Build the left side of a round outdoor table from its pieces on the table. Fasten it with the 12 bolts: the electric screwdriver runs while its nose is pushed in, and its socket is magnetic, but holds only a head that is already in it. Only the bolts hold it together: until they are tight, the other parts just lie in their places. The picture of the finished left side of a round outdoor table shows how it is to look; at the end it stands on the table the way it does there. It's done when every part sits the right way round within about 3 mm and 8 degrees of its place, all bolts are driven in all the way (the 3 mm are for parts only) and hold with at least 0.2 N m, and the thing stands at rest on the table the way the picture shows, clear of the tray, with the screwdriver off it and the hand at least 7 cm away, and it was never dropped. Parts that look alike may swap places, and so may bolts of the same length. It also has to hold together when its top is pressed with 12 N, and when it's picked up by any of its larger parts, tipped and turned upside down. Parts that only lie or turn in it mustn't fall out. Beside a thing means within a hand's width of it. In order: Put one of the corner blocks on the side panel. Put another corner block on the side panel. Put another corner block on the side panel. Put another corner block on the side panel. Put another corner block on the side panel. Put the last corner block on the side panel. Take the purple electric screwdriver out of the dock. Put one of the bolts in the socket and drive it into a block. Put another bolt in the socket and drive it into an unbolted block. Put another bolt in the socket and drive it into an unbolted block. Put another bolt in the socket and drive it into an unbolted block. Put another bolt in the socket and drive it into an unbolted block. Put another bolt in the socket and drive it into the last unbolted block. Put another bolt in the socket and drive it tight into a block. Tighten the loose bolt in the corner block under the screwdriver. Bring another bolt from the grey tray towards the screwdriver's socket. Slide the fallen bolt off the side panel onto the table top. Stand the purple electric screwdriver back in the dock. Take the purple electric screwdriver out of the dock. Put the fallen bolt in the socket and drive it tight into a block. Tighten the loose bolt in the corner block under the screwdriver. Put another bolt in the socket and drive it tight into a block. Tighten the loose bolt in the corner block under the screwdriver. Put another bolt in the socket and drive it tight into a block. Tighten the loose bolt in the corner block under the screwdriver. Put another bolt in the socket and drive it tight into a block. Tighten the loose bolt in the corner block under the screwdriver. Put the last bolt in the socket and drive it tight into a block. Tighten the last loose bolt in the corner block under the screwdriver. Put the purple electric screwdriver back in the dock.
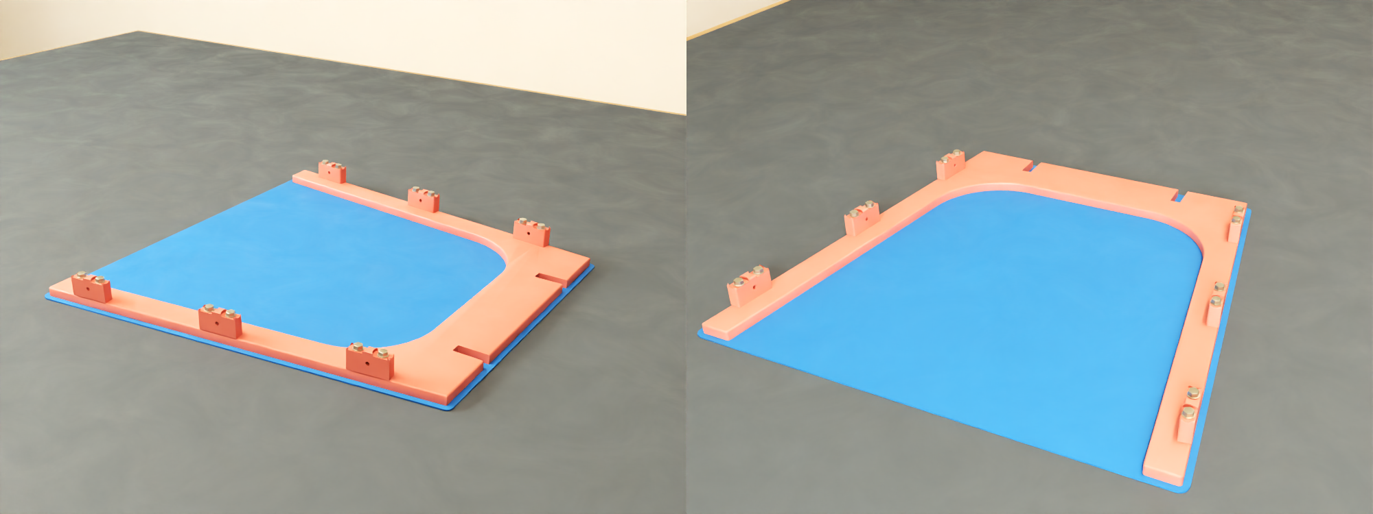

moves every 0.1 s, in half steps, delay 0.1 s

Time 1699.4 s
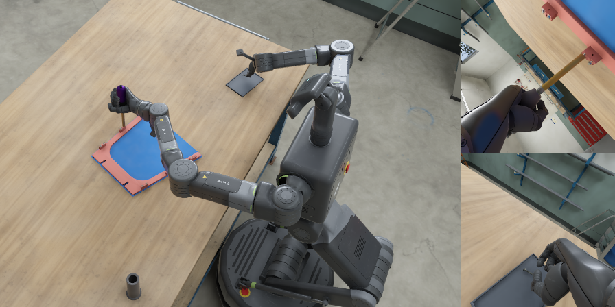C553 R569899653477597509527497596000t517536606i518558608m507543574r490541566l479539559e651841628 L430868566401509487511486402000t536437603i520465571m505466571r491470567l479471565e506844475

Lr499489486
L501502496
hold
hold
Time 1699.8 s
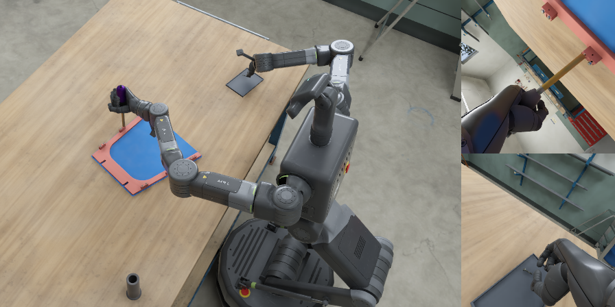C553 R569899653477597509527497596000t517536606i518558608m507543574r490541566l479539559e651841628 L430868566401509488511486402000t536437603i520465571m505466571r491470567l479471565e506844475

L501504496
hold
hold
hold
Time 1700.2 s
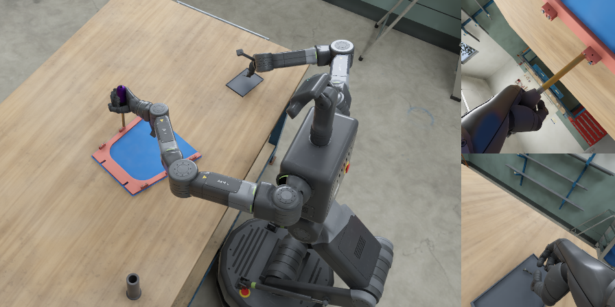C553 R569899653477597509527497596000t517536606i518558608m507543574r490541566l479539559e651841628 L430868566401509488511486402000t536437603i520465571m505466570r491470567l479471565e505844475

Ll499490482
hold
Li501491486
hold
Ll500490482
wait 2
Lr498489486
L501504496
